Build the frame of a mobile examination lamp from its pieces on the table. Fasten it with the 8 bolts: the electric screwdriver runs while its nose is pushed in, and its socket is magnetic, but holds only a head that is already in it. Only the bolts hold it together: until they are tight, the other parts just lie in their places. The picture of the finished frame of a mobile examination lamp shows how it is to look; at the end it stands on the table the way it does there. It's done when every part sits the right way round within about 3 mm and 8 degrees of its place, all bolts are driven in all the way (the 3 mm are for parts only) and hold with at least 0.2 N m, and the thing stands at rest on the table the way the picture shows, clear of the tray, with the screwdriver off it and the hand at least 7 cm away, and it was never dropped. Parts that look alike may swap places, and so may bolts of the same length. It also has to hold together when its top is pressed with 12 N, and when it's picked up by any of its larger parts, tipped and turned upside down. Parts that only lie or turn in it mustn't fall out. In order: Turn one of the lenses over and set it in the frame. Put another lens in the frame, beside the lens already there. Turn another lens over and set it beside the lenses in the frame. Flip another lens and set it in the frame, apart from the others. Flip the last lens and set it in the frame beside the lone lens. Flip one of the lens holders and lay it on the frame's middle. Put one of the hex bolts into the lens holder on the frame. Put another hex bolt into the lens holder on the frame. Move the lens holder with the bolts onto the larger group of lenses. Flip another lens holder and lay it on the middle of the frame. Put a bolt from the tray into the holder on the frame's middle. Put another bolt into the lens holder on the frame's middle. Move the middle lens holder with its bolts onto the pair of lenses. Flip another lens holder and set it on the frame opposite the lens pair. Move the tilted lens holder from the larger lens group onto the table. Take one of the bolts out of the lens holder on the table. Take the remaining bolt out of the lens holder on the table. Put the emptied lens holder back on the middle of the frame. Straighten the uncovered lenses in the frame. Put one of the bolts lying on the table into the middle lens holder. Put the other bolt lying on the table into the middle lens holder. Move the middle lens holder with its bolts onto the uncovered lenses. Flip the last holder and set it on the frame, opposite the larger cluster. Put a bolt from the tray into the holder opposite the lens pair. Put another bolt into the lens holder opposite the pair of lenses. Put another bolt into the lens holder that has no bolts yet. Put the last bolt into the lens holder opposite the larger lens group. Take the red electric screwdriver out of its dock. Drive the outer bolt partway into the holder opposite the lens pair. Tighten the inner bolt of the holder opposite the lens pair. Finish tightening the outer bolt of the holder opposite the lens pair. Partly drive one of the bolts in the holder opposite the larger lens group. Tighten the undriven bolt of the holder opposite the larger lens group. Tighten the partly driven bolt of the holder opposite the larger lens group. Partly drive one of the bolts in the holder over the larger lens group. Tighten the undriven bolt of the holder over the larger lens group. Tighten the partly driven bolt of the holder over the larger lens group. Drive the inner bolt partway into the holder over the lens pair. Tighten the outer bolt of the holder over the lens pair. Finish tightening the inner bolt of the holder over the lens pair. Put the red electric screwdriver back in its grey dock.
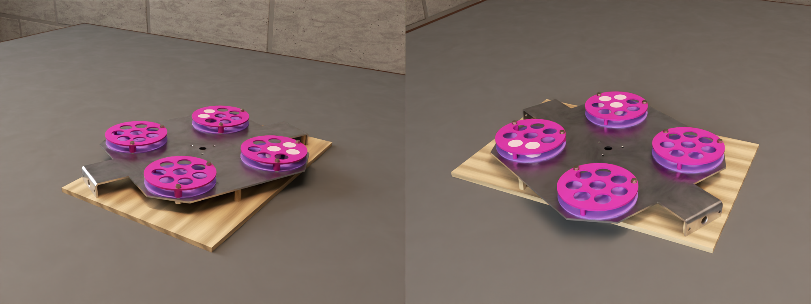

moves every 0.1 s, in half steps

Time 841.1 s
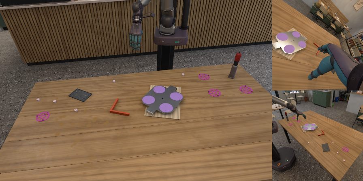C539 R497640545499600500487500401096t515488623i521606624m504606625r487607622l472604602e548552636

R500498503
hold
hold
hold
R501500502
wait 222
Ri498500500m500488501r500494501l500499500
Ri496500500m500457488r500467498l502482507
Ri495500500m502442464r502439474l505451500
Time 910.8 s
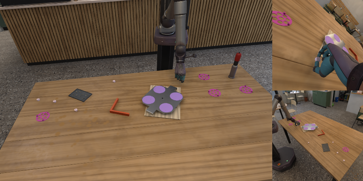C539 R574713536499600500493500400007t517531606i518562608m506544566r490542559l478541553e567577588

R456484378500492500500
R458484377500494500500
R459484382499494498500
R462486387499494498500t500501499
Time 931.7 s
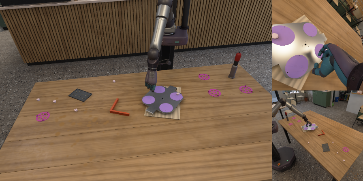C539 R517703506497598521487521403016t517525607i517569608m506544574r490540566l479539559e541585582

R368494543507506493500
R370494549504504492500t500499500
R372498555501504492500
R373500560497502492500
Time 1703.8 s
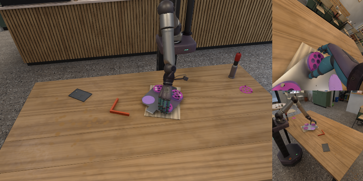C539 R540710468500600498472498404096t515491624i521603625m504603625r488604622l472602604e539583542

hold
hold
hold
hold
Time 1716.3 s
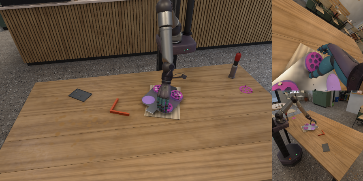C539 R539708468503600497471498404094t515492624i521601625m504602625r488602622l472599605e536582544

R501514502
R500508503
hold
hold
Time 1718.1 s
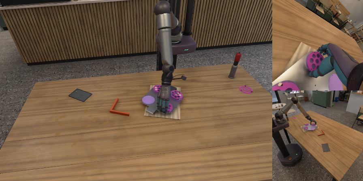C539 R539710468503600497471498404083t515497624i521595625m504594625r488594622l472594607e535584543

Rt500501500i500495500m500500501r500497500
Rt500506501i500498500m500498500r500496500l500498501
Rt500510501i500498500m500496500l500498501
Ri500498501
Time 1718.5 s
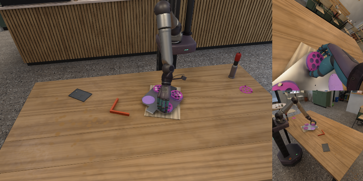C539 R539710468503600497471498404081t515498624i521593625m504594625r488590622l472592608e535584543

Rt500510501i500496501m500496500r500498500l500498501
Rm500496500r500497500
Rr500499500
hold
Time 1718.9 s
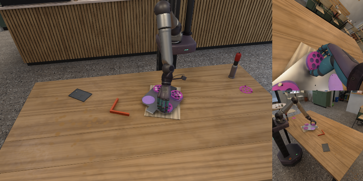C539 R539710468503600497471498404075t515502625i521592626m504593625r488588622l472590609e535584543

Rt500507500r500499500l500501500
Rl500499500
Ri500497500
Rm500496500
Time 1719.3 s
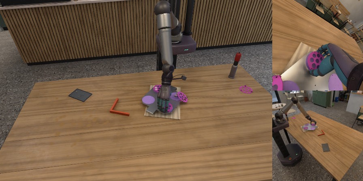C539 R539710468503600497471498404074t515503624i521591626m504593625r488588622l473586610e535584543

Rt500507501i500497500l500502499
hold
Rm500496500
hold
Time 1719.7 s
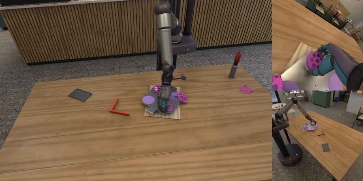C539 R539710468503600497471498404074t515503625i521591626m504593625r488588622l473585610e535584543

hold
hold
hold
hold
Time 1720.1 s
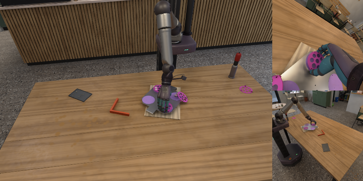C539 R539710468503600497471498404074t515503625i521591626m504592625r488588622l474585610e535584543

hold
Rt499507500
hold
hold
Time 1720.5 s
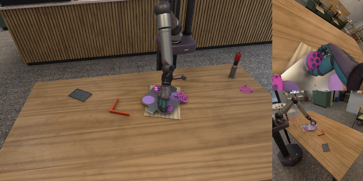C539 R539710468503600497471498404074t515503625i521591626m504592625r488588622l474585610e535584543

Rt500507500
hold
hold
hold
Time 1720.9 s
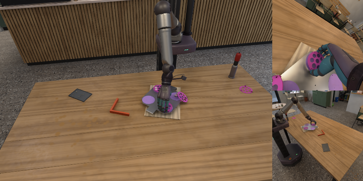C539 R539710468503600497471498404074t515503624i521591626m504592625r488588622l474585610e535584543

Ri499497500l499503499
hold
hold
Ri500497500
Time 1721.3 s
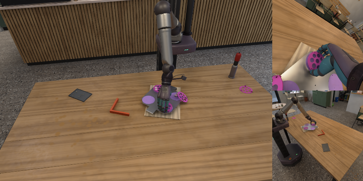C539 R539710468503600497471498404074t515503624i521591626m504592625r488588622l473584611e535584543

hold
hold
hold
hold
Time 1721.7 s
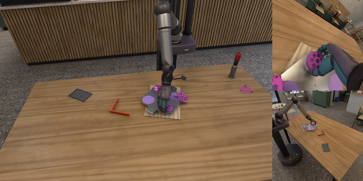C539 R539710468503600497471498404074t515503624i521591625m504592625r488588622l473584611e535584543

hold
hold
hold
hold
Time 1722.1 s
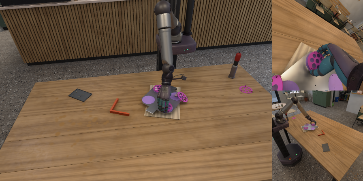C539 R539710468503600497471498404074t515503624i521591625m504592625r488588622l473584611e535584543

hold
hold
hold
hold
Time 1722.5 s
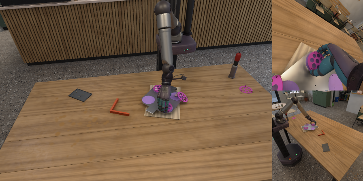C539 R539710468503600497471498404074t515503624i521591625m504592625r488588622l473584611e535584543

hold
hold
hold
hold
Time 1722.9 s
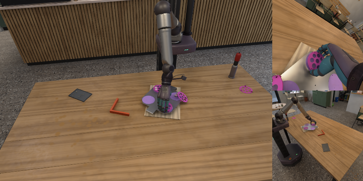C539 R539710468503600497471498404074t515503624i521591625m504592625r488588622l473584611e535584543

hold
hold
hold
hold
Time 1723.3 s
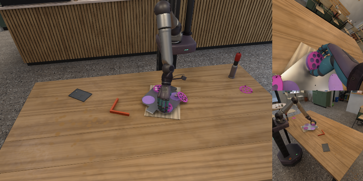C539 R539710468503600497471498404074t515503624i521591625m504592625r488588622l473584611e535584543

Rt501507501
hold
R498496501
R500494503t500507500
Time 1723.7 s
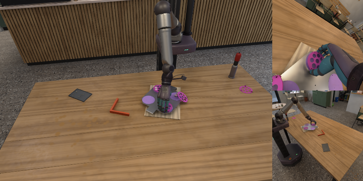C539 R539710468503600497471498404074t516503625i521591625m504592625r488588622l473584611e535584543

R501486502
R501480502
R503474500500502500500
R503470500
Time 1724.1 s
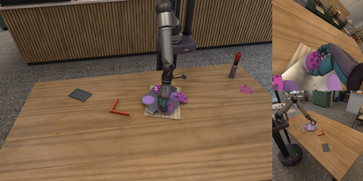C539 R539708468503600497471498404074t516503625i521591625m504592625r488588622l473584611e537582544

R503472500t499507500
R504478502500502503500e521486509
R502486503
R502492503500502503500
